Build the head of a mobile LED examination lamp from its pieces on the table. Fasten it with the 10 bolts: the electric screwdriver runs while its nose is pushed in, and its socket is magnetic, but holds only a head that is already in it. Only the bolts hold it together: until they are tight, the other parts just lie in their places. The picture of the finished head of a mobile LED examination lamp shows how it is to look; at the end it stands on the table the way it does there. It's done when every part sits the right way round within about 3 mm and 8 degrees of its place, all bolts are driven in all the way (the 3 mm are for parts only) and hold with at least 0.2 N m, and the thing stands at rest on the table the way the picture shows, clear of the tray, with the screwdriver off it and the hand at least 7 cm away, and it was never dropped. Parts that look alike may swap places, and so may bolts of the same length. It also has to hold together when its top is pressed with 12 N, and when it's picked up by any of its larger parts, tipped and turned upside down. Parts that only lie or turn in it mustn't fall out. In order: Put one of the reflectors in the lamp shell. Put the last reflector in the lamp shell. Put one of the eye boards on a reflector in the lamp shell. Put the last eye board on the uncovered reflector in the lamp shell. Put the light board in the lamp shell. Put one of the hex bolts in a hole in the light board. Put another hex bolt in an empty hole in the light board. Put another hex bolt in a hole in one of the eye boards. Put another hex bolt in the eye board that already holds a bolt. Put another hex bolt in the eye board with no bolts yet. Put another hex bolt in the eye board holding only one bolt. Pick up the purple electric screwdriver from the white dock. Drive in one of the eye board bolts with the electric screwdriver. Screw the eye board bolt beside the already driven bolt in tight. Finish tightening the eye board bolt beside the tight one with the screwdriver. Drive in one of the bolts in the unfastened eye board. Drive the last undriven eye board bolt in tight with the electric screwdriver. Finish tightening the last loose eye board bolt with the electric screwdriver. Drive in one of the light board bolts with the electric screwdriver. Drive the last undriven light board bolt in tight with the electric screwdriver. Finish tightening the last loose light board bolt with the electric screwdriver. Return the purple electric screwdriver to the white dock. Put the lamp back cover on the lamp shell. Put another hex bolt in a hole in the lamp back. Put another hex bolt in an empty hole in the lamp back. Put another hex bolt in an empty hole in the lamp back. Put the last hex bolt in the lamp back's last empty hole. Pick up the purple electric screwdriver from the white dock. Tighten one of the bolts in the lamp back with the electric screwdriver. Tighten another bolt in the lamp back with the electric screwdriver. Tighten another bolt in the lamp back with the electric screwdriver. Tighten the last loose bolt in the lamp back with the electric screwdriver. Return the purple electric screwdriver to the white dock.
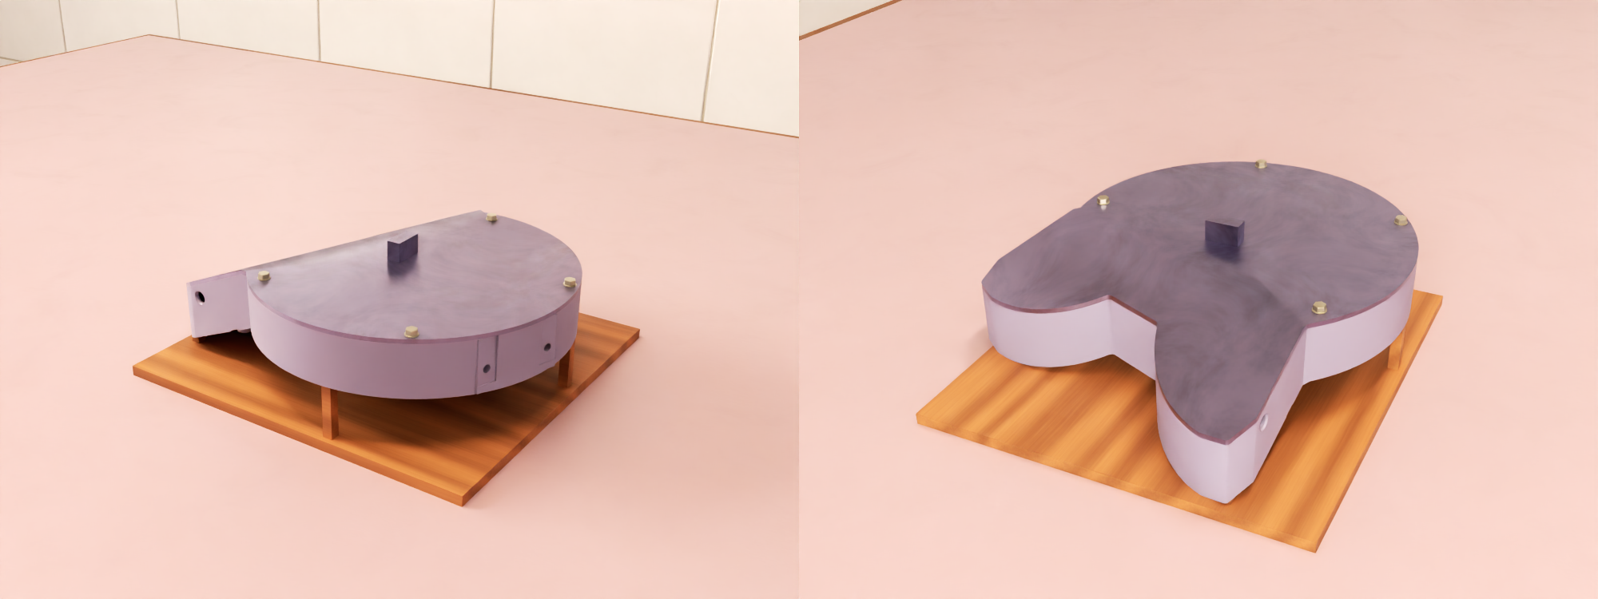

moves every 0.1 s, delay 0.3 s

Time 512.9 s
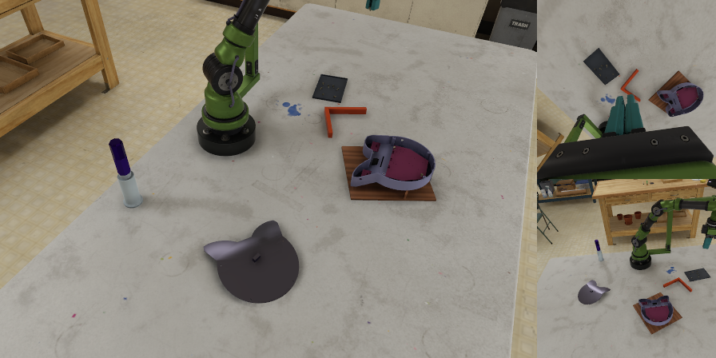C545 R578628547494599489574497433006e514584518

R504551491492501508500
R504550492493501508500
R504549493493501507500
R503549494494501506500
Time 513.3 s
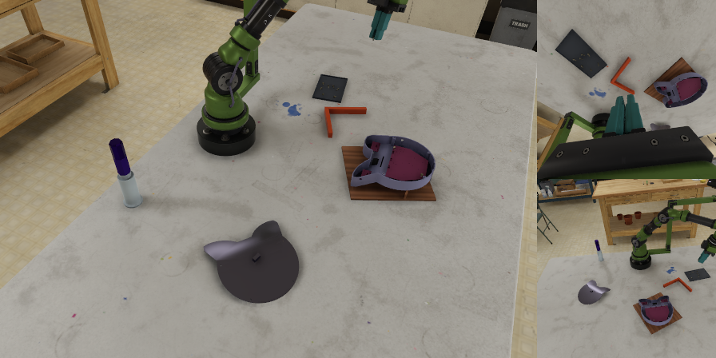C545 R581647540478594474572498431006e524593522

R502548495495501506500
R502544496496501505500
R502539497497501504500
R502535498498500503500
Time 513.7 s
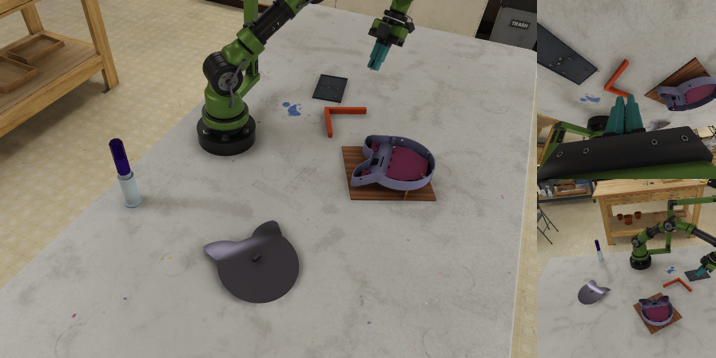C545 R583670537467588465571499430006e533603526

R502530499498500501500
R501524499499500500500
R500518499e505508497
R500510500
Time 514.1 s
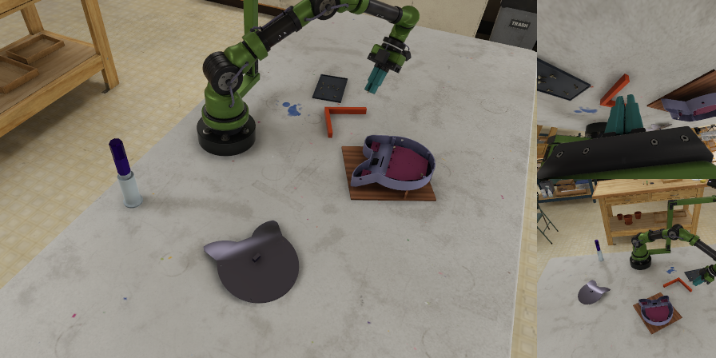C545 R584686535461583461571500429006e539615528

R500502500
hold
hold
R500500500
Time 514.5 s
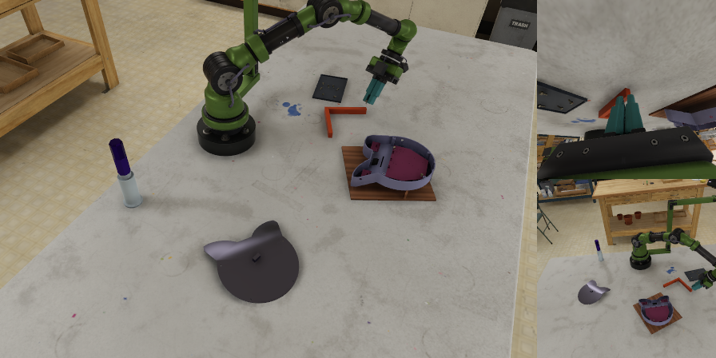C545 R584696535460583460571500429006e541619528

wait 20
R500504500
R500509500
R500509500
R501506500
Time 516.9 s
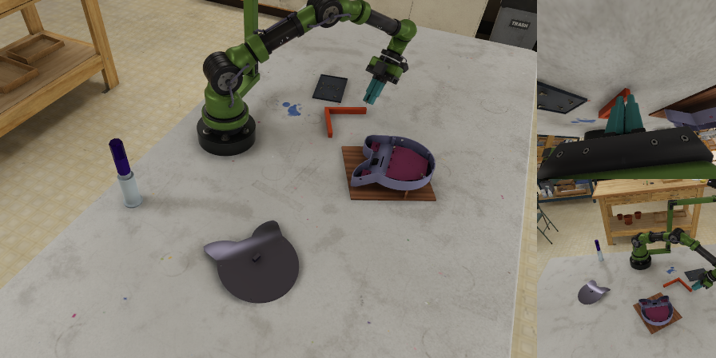C545 R584696535460583460571500429006e541618528

R500504500
R500503500
hold
hold
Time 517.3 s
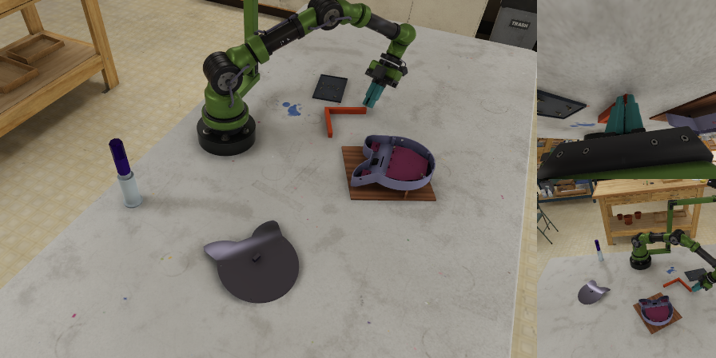C545 R584699535460583460571500429006e542620528

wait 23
R500501500500500500509
hold
hold
hold
hold
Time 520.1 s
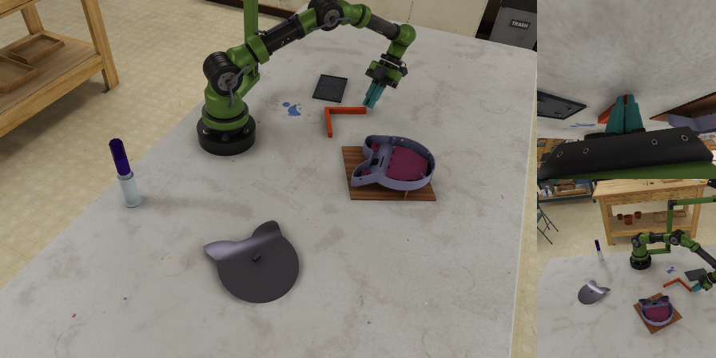C545 R584699535460582460571500429006e542621528

hold
hold
hold
R499499500501500499500
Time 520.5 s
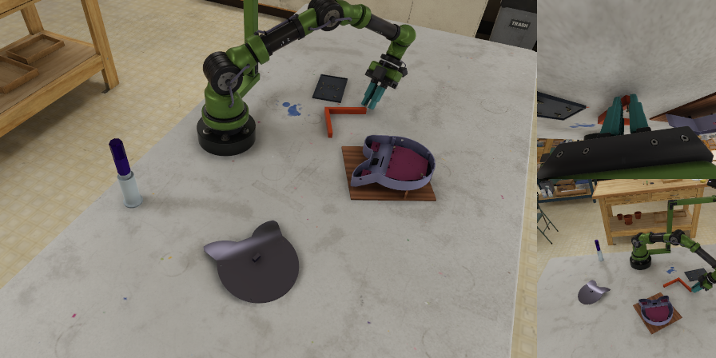C545 R584699535460583460571500429015e542621529

R498497498505500496500
R497495496508500492500
R496493495510500490500
R495492495511500489500
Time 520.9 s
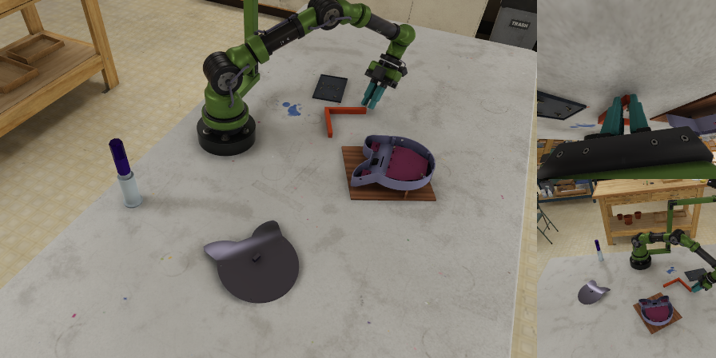C545 R584699535461584461571500429015e542620528

R495494495511500489500
R496498495511500490500
R497501497509500492500
R498502497506500494500
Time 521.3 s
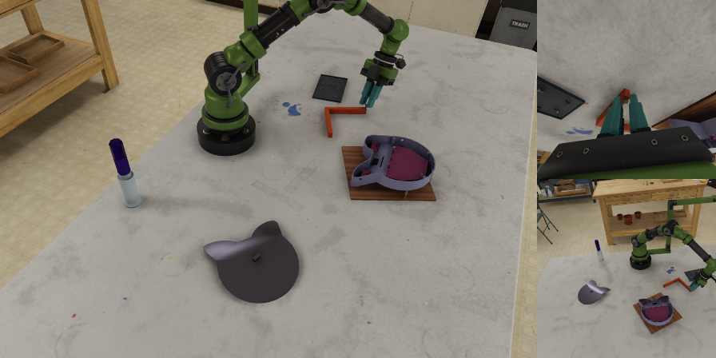C545 R582696532475594475571500429015e536605520

R499502499503500496500
hold
hold
hold
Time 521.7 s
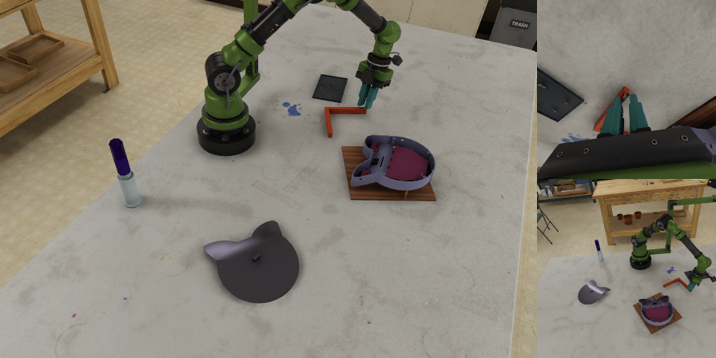C545 R581697531486598486571500429015e530596513

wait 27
R500500500500500500492
hold
hold
hold
hold
hold
hold
R500500500500500500497
hold
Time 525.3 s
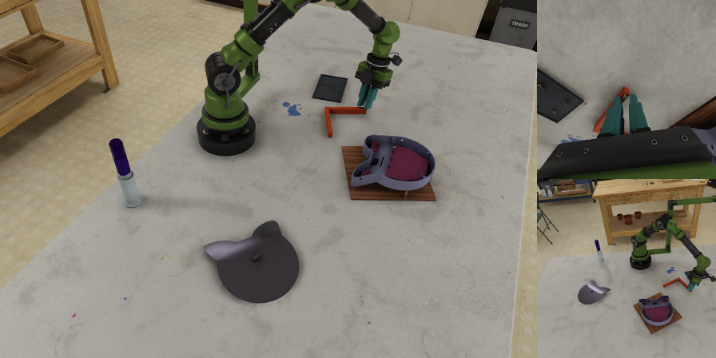C545 R581697531487598486571499429008e530596513

hold
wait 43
R500497500
R500489500
R500480499
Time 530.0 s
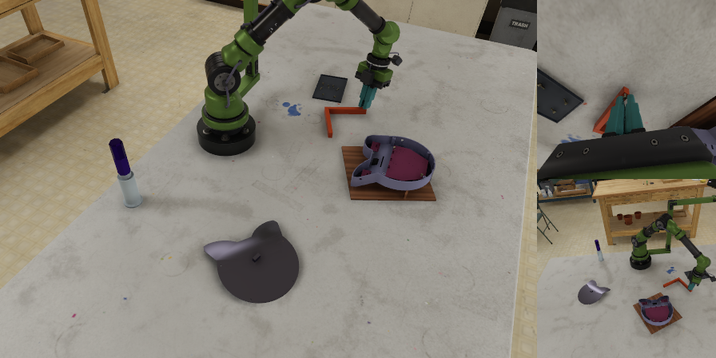C545 R581697531487598486571499429006e530596513

R500472497
R500468489
R501472475500501500500
R501479462500502500500
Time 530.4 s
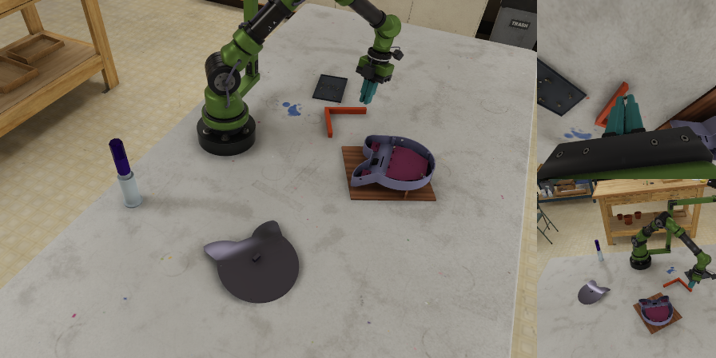C545 R581690531487598486571499429006e528594513

R500485455500502500500e490490478
R500489451500502500500
R501491451
R501491452500501500500
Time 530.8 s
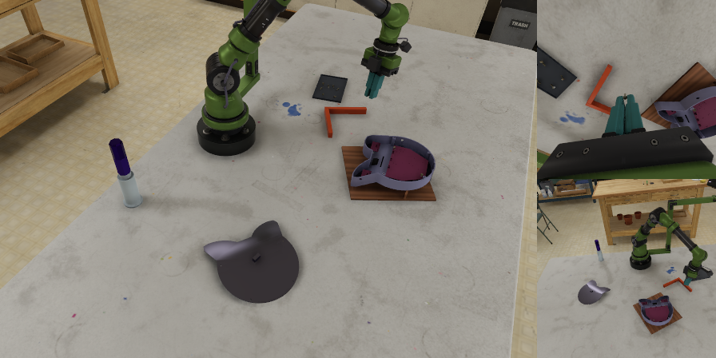C545 R581679518487598487569499428006e522588508

R501491453499502500500
R502495455499502500500
R501504462
R500514472500501501500
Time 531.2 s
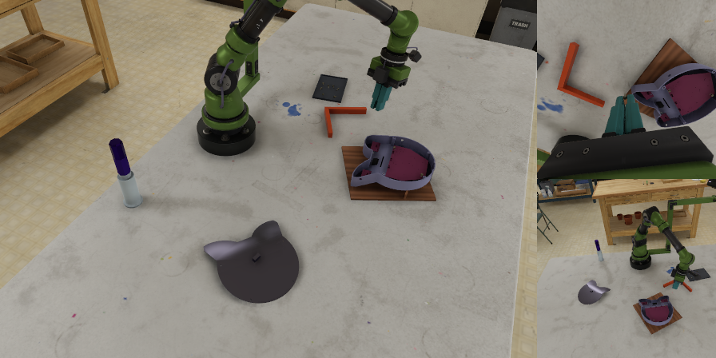C545 R581675497487598487568499426006e519585499

R500521485
R500524494
R500521498
R500515500
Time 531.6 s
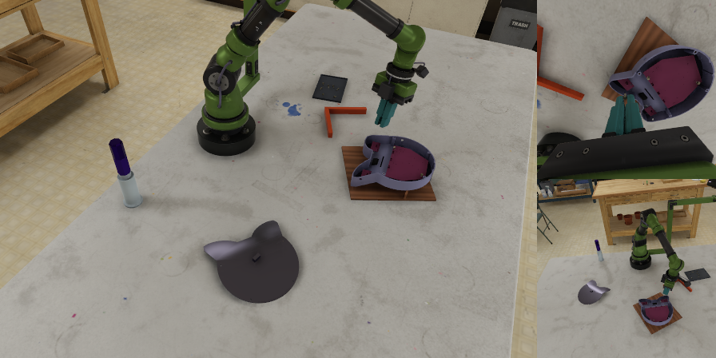C545 R581677483486598487566499425006e519586494

hold
hold
hold
hold
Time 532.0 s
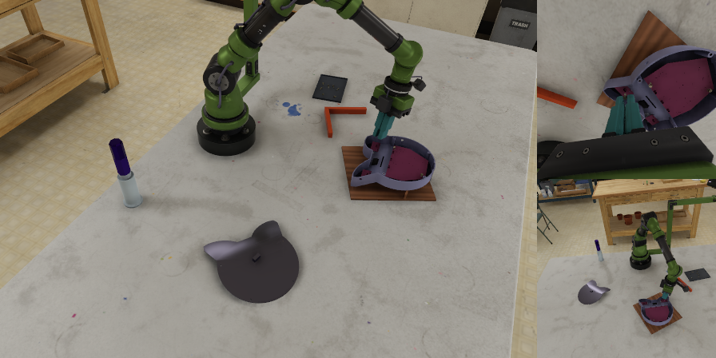C545 R581686481486598487566499425006e523589493

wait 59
R500504500
R501511500
R501514501
R501513501
R500510501
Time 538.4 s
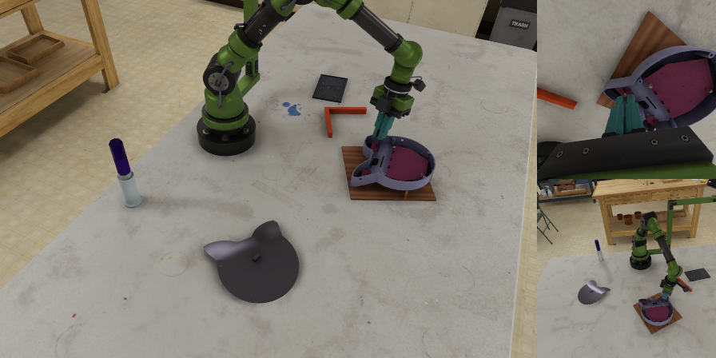C545 R581687481486598487566499425006e523589493

R500506501
R500503501
hold
hold
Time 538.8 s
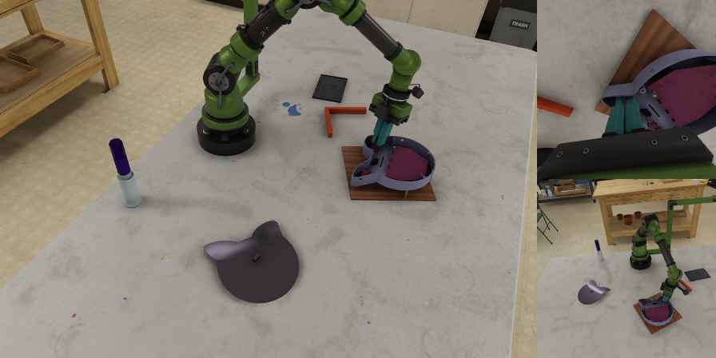C545 R581692481486598487566499425006e526591493

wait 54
R499500500
hold
R500500500
hold
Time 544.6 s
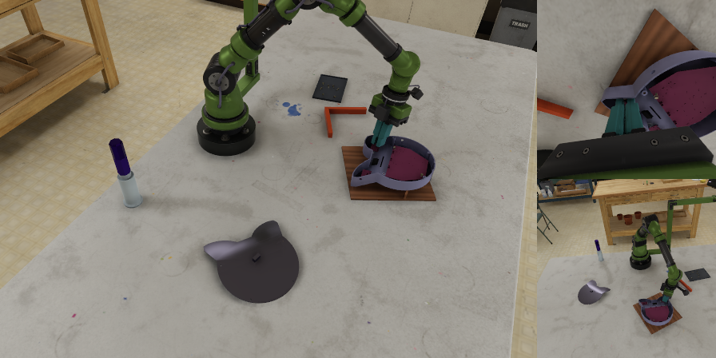C545 R581693482486598487566499425006e526591493

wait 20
R500502500
R500503500
R499502500
R499502500
hold
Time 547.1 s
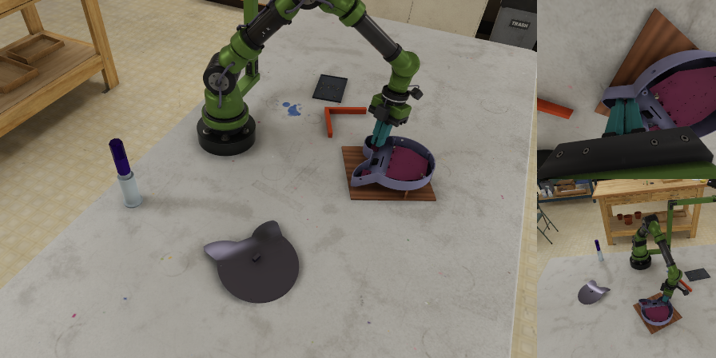C545 R581693482486598487566499425006e526591493

hold
hold
hold
hold
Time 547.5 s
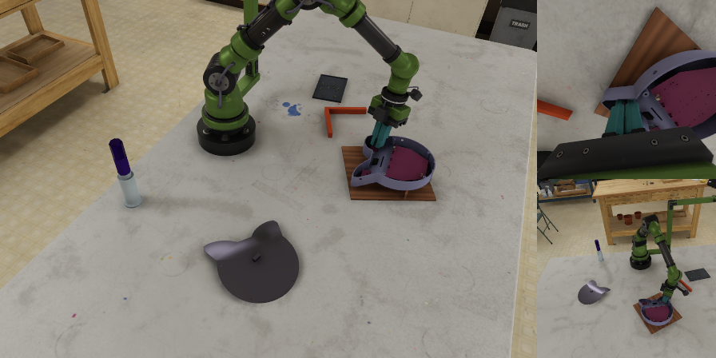C545 R581694482486598487566499425006e526592493

hold
hold
hold
hold
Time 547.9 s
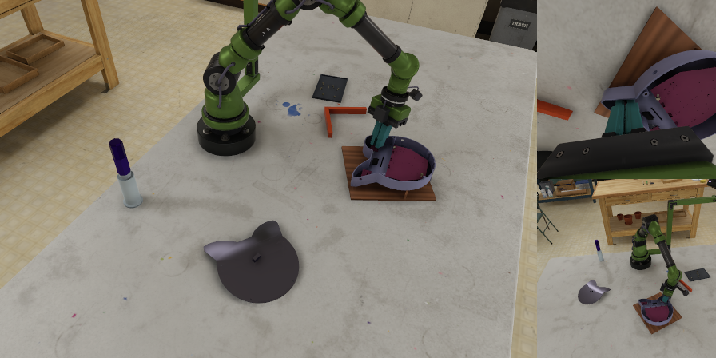C545 R581694482486598487566499425006e526592493

hold
hold
hold
hold
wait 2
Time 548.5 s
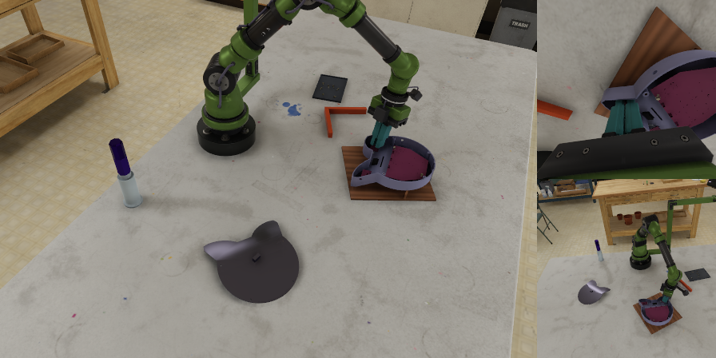C545 R581694482486598487566499425006e526592493

hold
hold
R500500500
hold
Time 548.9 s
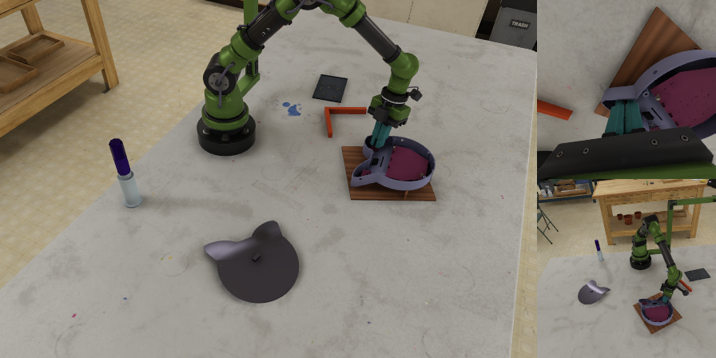C545 R581694482486598487566499425006e526592493

hold
hold
hold
hold
hold
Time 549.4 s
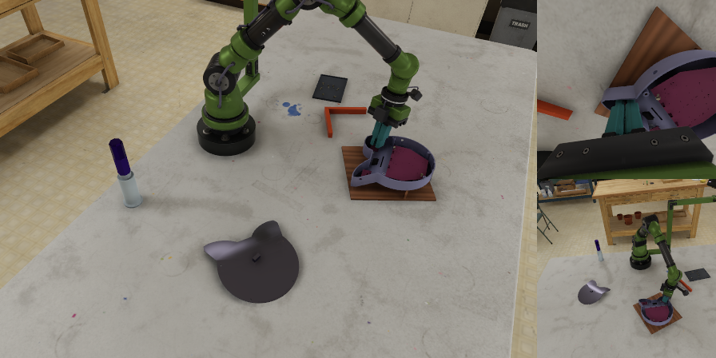C545 R581694482486598487566499425006e526592493

hold
hold
hold
hold
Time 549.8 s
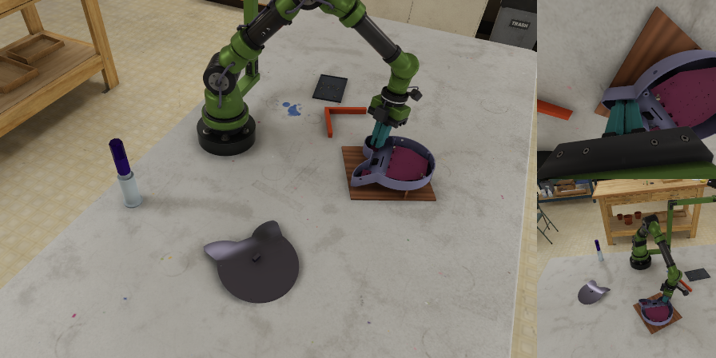C545 R581694482486598487566499425006e526592493

hold
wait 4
R500500501
R501501501
R501501501
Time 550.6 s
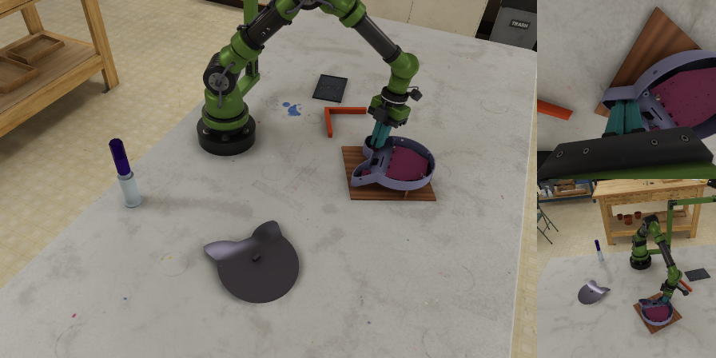C545 R581694482486598487566499425006e526592493

hold
hold
R500500500500500500504
hold
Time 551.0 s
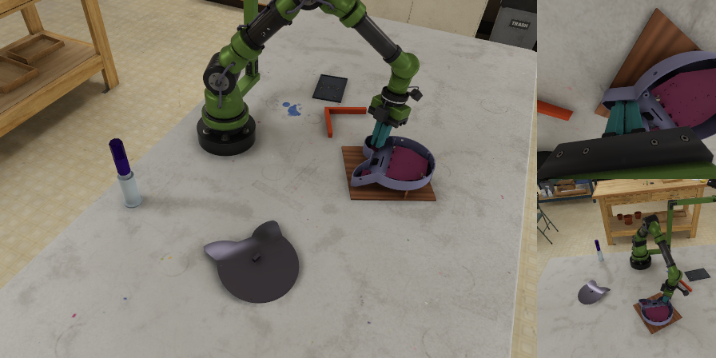C545 R581694482486598487566499425006e527592493

hold
hold
hold
hold
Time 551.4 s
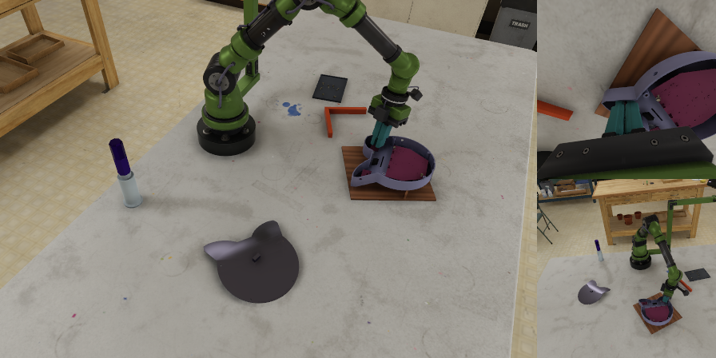C545 R581694482486598487566499425006e527592493

hold
hold
hold
hold
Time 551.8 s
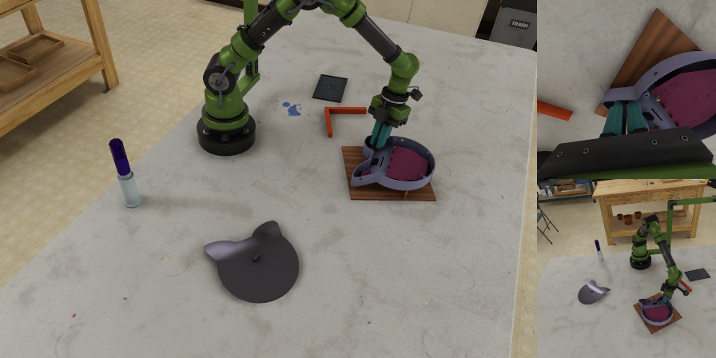C545 R581694482486598487566499425010e527592493

hold
hold
hold
hold
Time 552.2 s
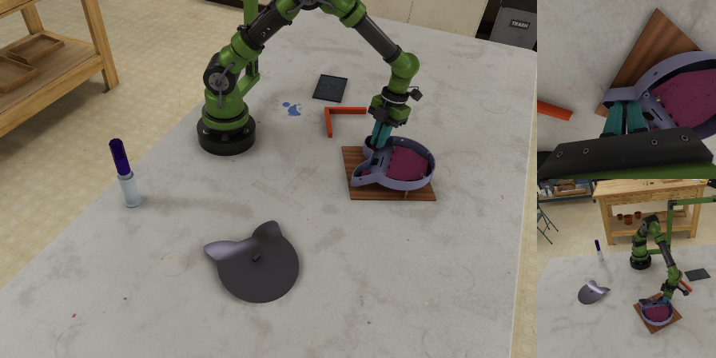C545 R581694482486598487566499425010e527592493

hold
hold
hold
hold
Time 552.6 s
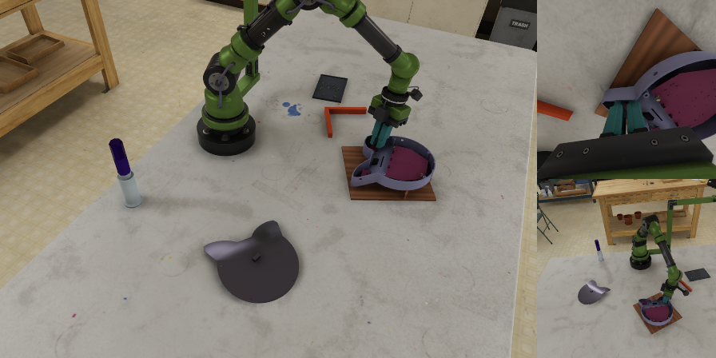C545 R581694482486598487566499425010e527592493

hold
hold
hold
hold
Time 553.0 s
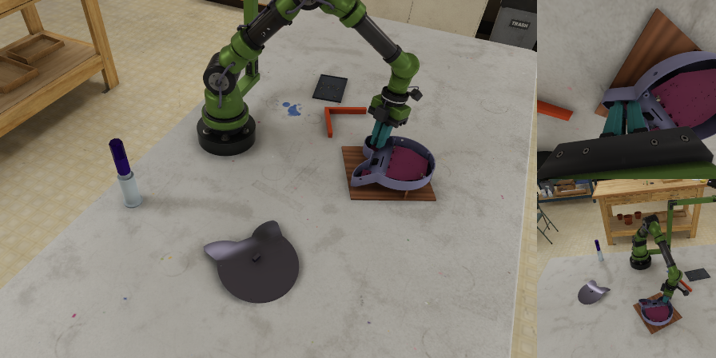C545 R581694482486598487566499425010e527592493

hold
hold
hold
hold
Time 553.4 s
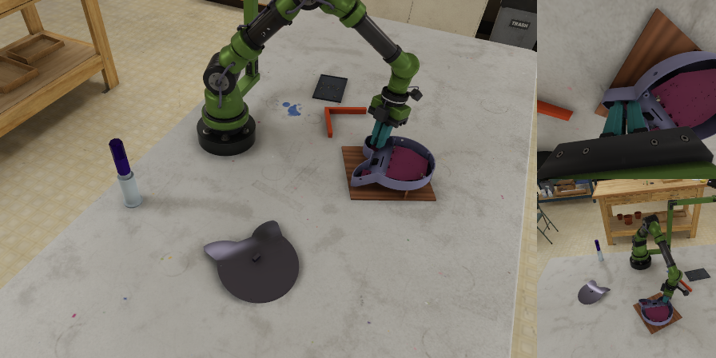C545 R581694482486598487566499425010e527592493

hold
hold
hold
hold
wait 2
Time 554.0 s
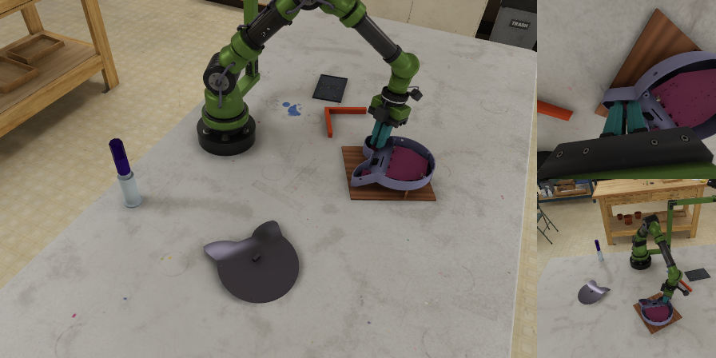C545 R581694482486598487566499425010e527592493

hold
hold
hold
hold
hold
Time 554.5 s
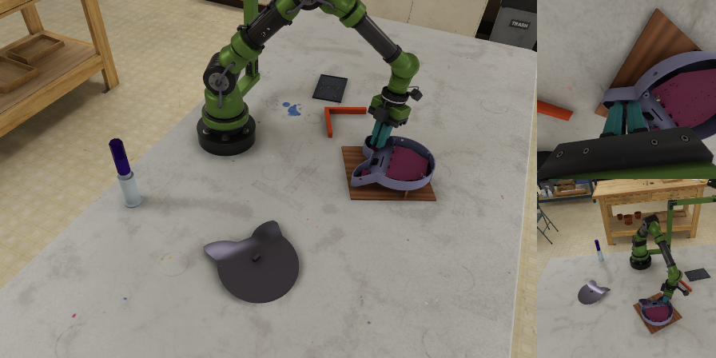C545 R581694482486598487566499425010e527592493

hold
hold
hold
hold
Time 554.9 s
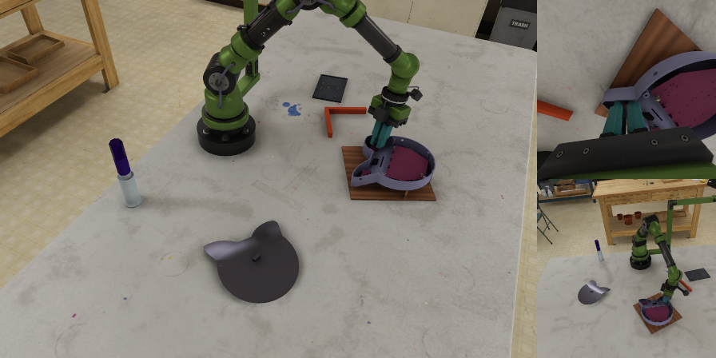C545 R581694482486598487566499425010e527592493

hold
hold
hold
hold
hold
